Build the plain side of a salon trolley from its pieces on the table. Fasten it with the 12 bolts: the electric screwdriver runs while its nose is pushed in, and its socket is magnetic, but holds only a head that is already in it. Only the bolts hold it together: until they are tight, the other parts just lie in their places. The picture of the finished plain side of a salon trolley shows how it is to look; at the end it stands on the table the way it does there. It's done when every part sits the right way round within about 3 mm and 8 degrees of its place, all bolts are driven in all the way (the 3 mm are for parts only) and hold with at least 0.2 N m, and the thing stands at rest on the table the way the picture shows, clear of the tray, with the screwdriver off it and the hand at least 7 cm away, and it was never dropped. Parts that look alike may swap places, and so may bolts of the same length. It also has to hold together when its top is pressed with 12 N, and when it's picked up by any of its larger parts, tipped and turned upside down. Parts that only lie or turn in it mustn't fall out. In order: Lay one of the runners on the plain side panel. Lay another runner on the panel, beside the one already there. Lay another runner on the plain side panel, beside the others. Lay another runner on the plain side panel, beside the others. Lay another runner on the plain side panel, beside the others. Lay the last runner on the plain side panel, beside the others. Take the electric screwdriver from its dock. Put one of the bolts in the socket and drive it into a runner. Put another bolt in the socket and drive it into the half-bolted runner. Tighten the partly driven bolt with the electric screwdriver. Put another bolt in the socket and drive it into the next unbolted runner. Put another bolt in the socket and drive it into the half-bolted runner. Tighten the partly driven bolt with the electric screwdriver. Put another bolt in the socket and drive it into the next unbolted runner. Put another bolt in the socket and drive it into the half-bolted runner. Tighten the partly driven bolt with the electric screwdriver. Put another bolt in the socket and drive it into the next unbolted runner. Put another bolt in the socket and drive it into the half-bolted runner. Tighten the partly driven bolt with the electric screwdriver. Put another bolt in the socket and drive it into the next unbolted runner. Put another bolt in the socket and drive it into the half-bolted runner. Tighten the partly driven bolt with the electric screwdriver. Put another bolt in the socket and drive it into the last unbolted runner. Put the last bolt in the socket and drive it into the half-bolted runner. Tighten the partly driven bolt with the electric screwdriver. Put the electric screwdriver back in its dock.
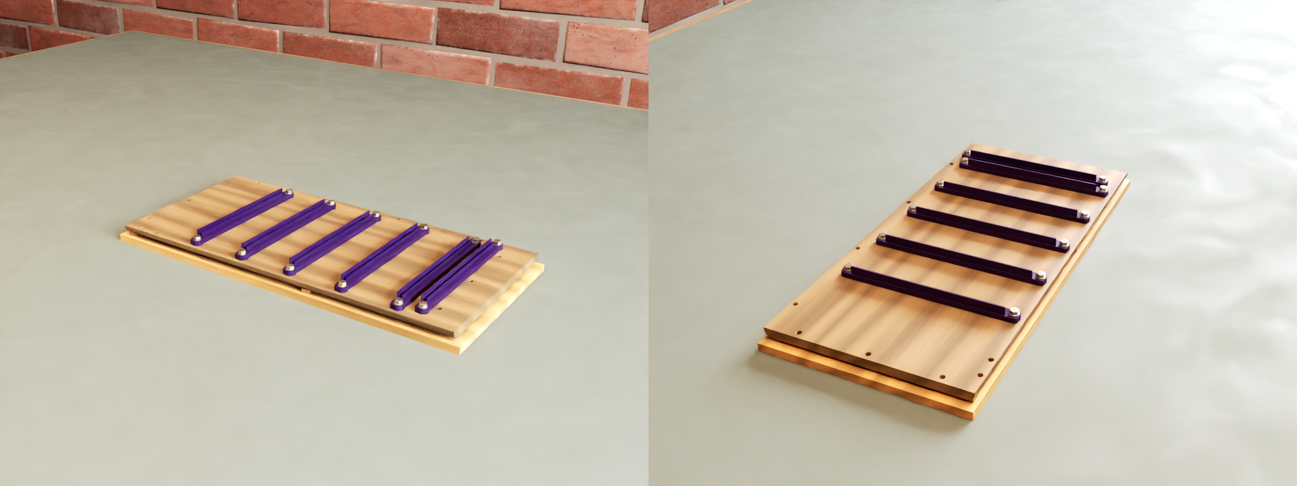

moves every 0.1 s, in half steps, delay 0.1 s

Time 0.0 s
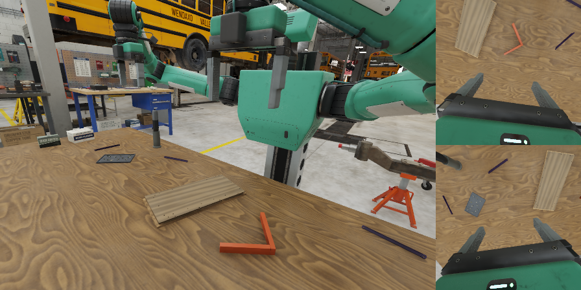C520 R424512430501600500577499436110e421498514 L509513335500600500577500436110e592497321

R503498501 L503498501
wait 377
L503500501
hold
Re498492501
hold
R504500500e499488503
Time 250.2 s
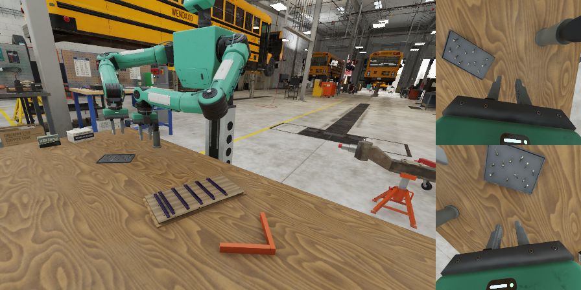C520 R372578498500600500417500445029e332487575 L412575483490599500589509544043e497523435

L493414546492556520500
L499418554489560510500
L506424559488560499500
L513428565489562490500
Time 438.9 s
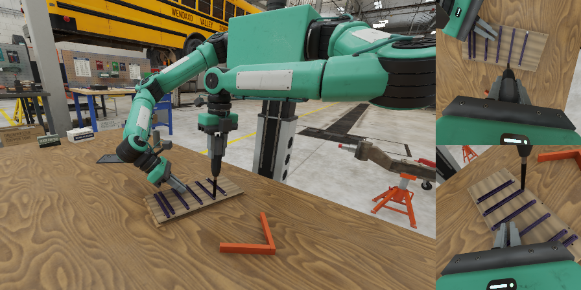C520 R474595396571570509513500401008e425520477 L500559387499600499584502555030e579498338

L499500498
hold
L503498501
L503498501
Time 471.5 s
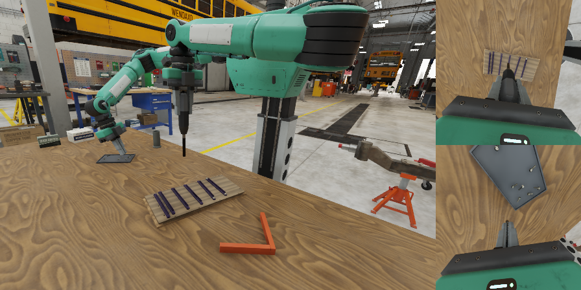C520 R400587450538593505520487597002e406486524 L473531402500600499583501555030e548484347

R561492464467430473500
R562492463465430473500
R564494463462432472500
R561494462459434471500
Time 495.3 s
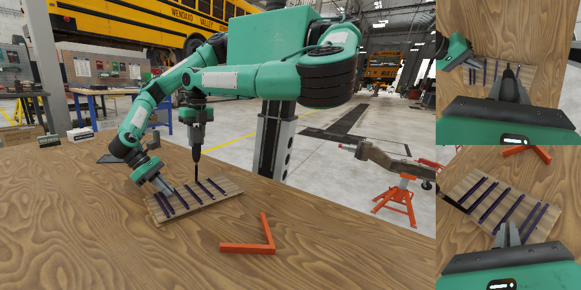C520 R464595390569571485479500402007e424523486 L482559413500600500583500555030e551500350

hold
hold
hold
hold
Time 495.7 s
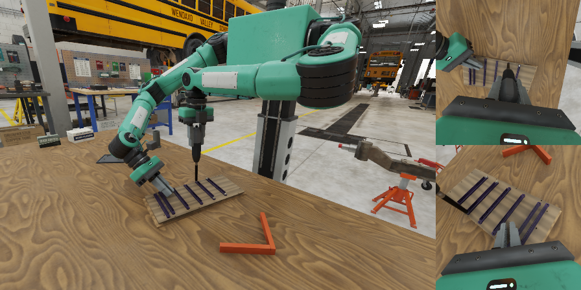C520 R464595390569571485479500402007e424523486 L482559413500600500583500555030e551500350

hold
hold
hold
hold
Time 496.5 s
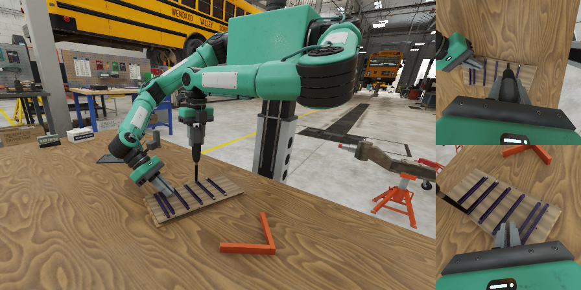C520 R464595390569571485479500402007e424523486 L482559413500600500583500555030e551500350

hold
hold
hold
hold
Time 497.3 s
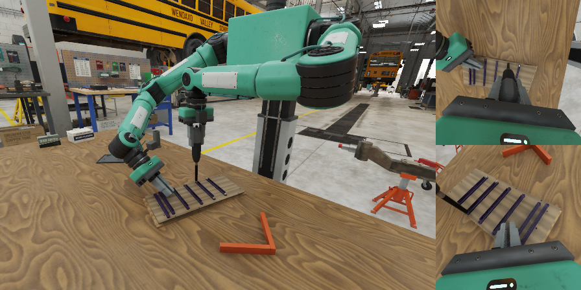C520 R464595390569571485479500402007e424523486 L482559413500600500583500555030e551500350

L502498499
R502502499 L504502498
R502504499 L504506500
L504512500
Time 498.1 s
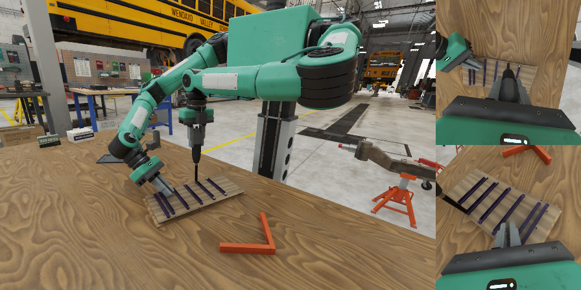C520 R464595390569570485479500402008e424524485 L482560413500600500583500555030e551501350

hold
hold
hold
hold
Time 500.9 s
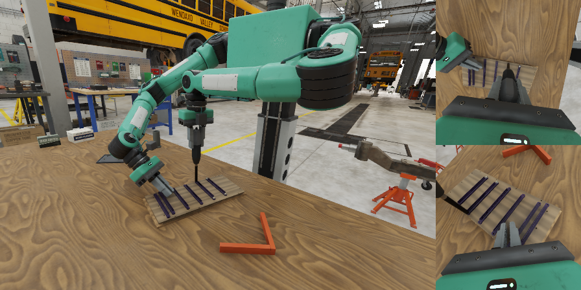C520 R464595390569570485479500402007e424524485 L482561413500600500583500555030e551501350

hold
L502510499
hold
hold
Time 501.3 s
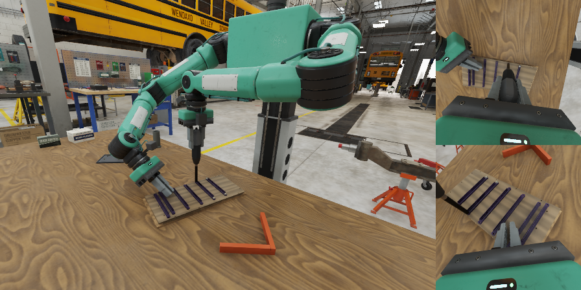C520 R464595390569570485479500402007e424524485 L482561413500600500583500555030e551501350

hold
L504510500
hold
hold
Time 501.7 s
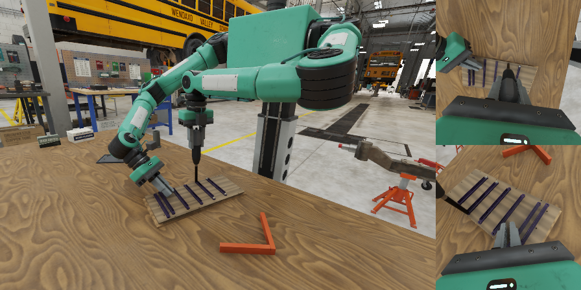C520 R464595390569570485479500402007e424524485 L482562413500600500583500555030e551501350

hold
hold
hold
hold
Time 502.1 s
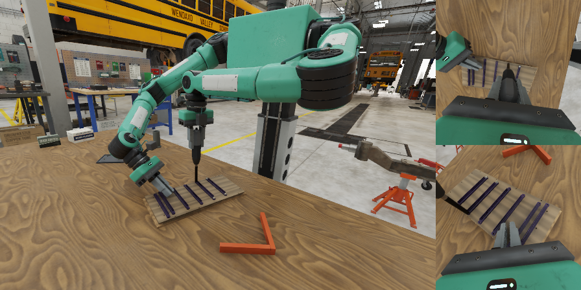C520 R464595390569570485479500402007e424524485 L482562413500600500583500556030e551502350

hold
hold
hold
L504500498
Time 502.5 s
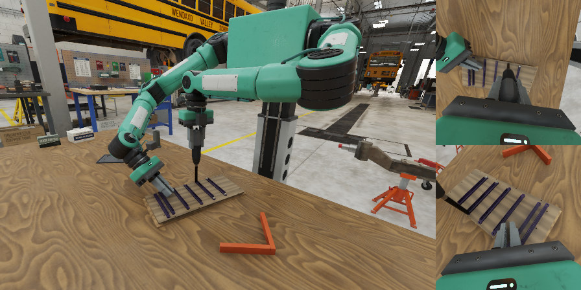C520 R464595390569570485479500402007e424524485 L482562413500600500583500555030e551502350

L504486498
L505470497
L507450492
L517452476
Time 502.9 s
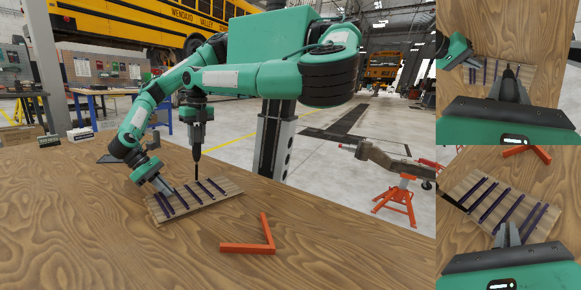C520 R464595390570570485479500402007e424524485 L483557412500600500583500555030e551500349

L537476451
R503506501 L549494435
L552500428
L549502432
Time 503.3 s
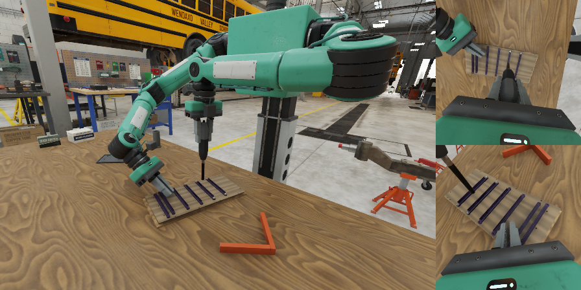C520 R464595390569570485479500402007e424524485 L492553399500600500583500555030e565495341

L544500439
L535498452
L523498469
L514498482
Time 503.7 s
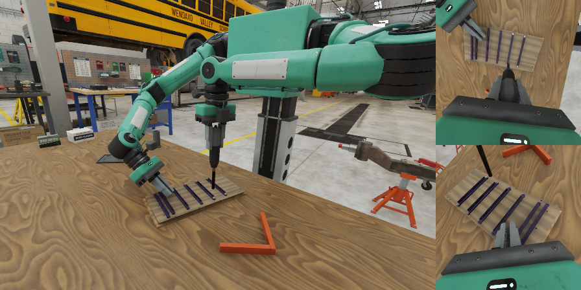C520 R464595390569570485479500402007e424524485 L499553388500600500583500555030e577494337

L505498493
hold
hold
hold
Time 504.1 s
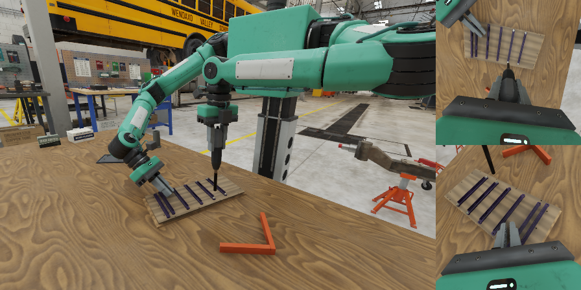C520 R464595390569570485479500402007e424524485 L500553387500600500583500555030e578493337

hold
hold
hold
hold
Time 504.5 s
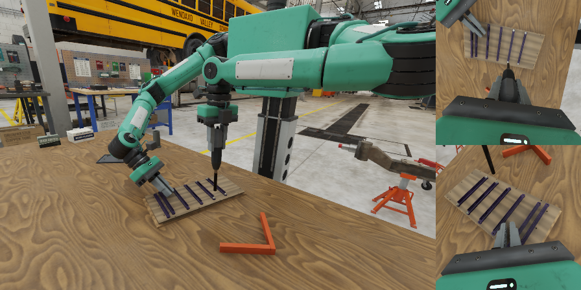C520 R464595390569570485479500402007e424524485 L500553387500600500583500555030e578493337

hold
hold
hold
hold
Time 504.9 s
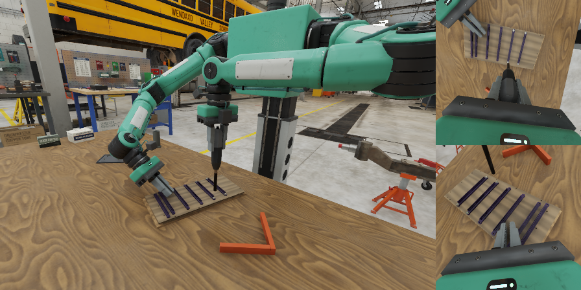C520 R464595390569570485479500402007e424524485 L500553387500600500583500555030e578493337

hold
hold
hold
hold
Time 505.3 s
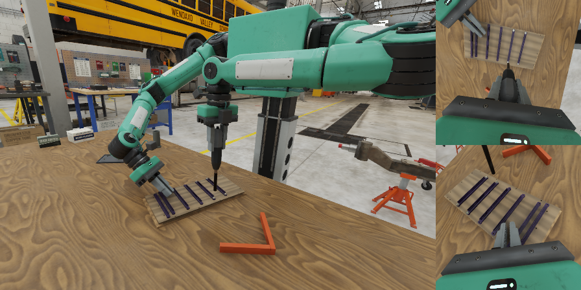C520 R464595390569570485479500402007e424524485 L500553387500600500583500555030e578493337

hold
hold
hold
hold
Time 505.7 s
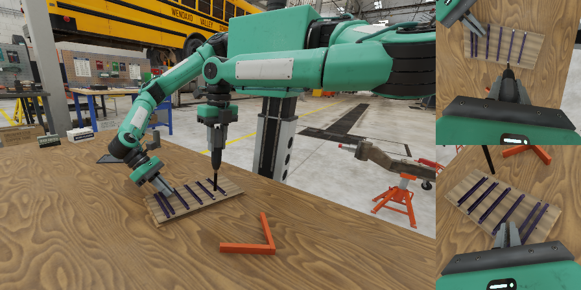C520 R464595390569570485479500402007e424524485 L500553387500600500583500555030e578493337

hold
L500508500
L499520498
L499524498
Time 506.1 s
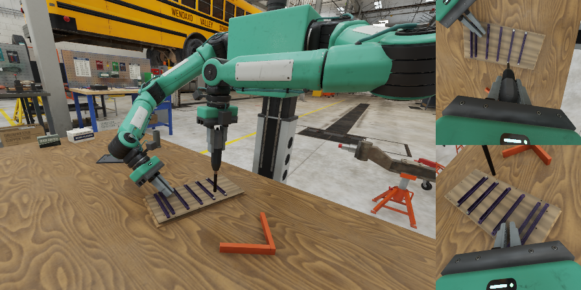C520 R464595390569570485479500402007e424524485 L500556387500600500583500555030e578495337

L497520499499500503500
L501514502
L503508501500500500500
hold
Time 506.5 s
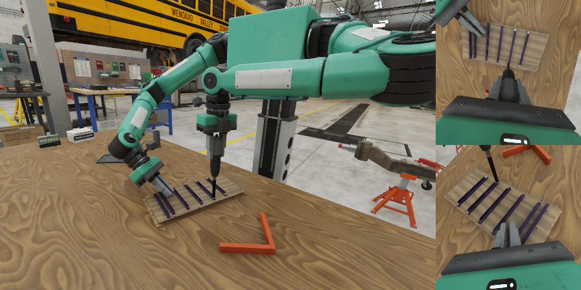C520 R464595390569570485479500402007e424524485 L499560386499600500583501555030e578497338

hold
hold
hold
hold
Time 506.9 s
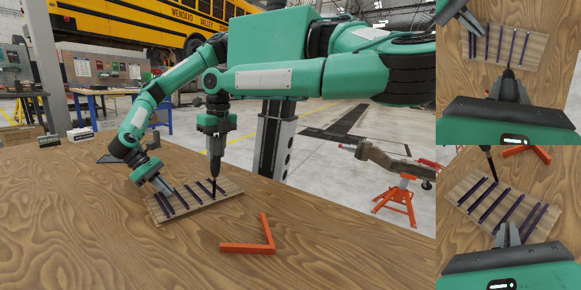C520 R464595390569570485479500402007e424524485 L499560386499600500583501555030e578497338

hold
hold
hold
hold
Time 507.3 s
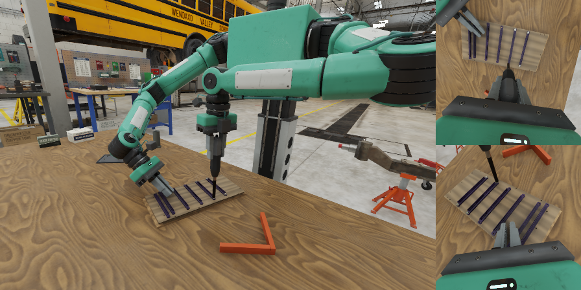C520 R464595390569570485479500402007e424524485 L499560386499600500583501555030e578497338

hold
hold
hold
hold
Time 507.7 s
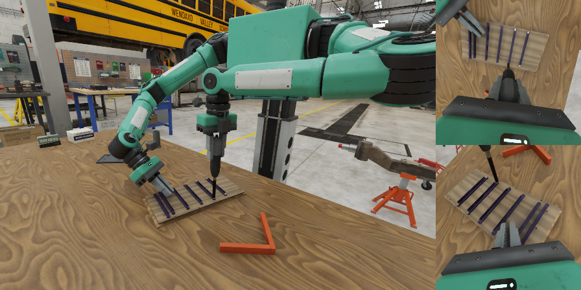C520 R464595390569570485479500402007e424524485 L499560386499600500583501555030e578497338

hold
hold
hold
hold
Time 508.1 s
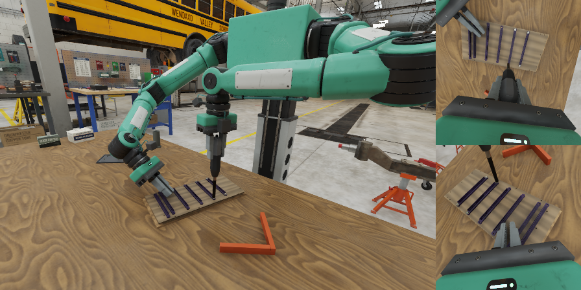C520 R464595390569570485479500402007e424524485 L499560386499600500583501555030e578497338

hold
L503500501
L504500503
hold
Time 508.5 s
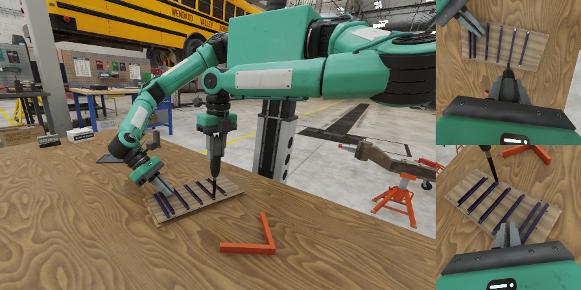C520 R464595390569570485479500402007e424524485 L500560387499600499583501555030e578497338

L504500503
hold
L504496503
hold
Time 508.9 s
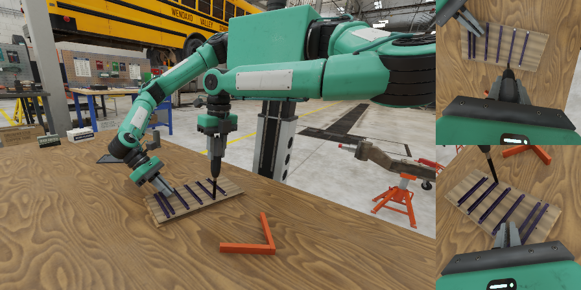C520 R464595390570570485479500402007e424524485 L500560387499600499583501555030e579497338

L500496500
L498496496
hold
L500496500
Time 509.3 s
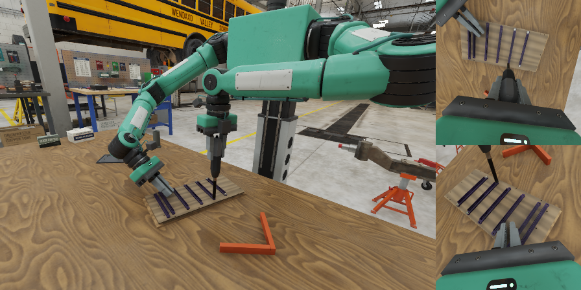C520 R464595390569570485479500402007e424524485 L500560386500600500583500555030e579497338

hold
L500496500
hold
hold
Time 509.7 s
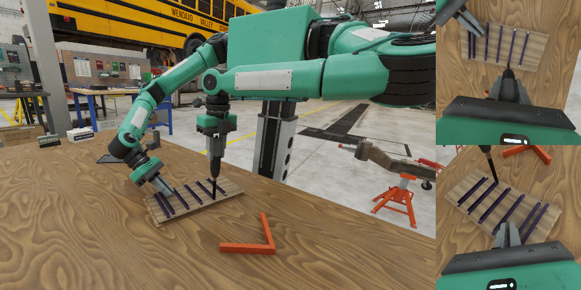C520 R464595390569570485479500402007e424524485 L499560386500600500583500555030e578497338

hold
hold
hold
hold
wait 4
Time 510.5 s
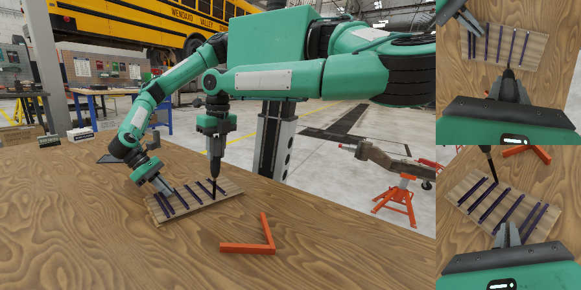C520 R464595390569570485479500402007e424524485 L499560386500600500583500555030e578497338

hold
L500498500
L500502500
L502508499
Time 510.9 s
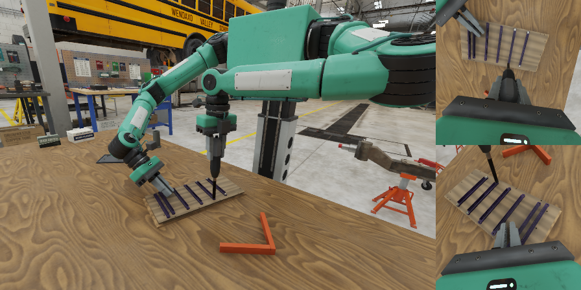C520 R464595390569570485479500402007e424524485 L499560386500600500583500555030e578497338

L503512501
L502512499
hold
hold
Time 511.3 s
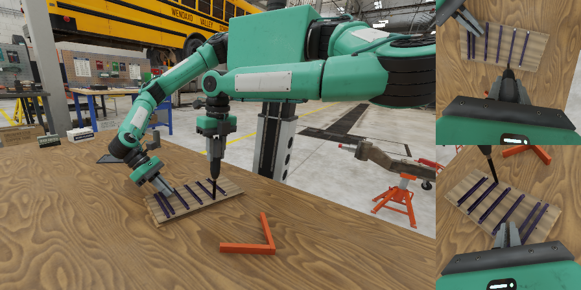C520 R464595390569570485479500402007e424524485 L499561386500600500583500555030e578497338

hold
hold
L503508501
hold
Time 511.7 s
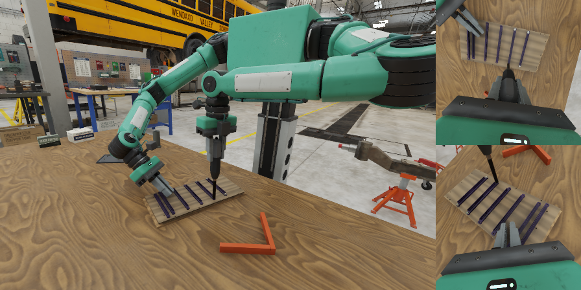C520 R464595390569570485479500402007e424524485 L499561387500600500583500555030e578498338

hold
hold
hold
hold
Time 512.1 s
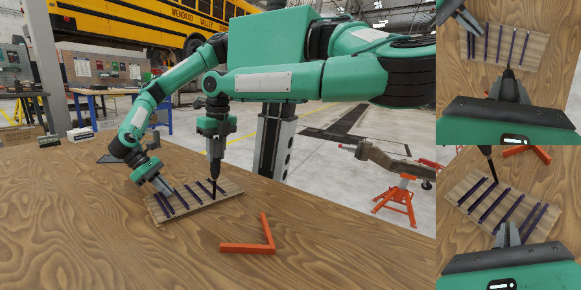C520 R464595390569570485479500402007e424524485 L499561387500600500583500555030e578498338

hold
hold
L501508502
hold
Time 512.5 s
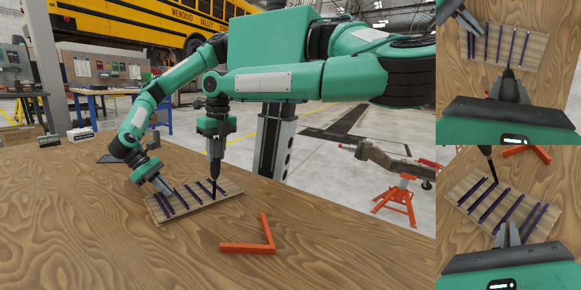C520 R464595390569570485479500402007e424524485 L499562387500600500583500555030e578498338

hold
hold
hold
hold
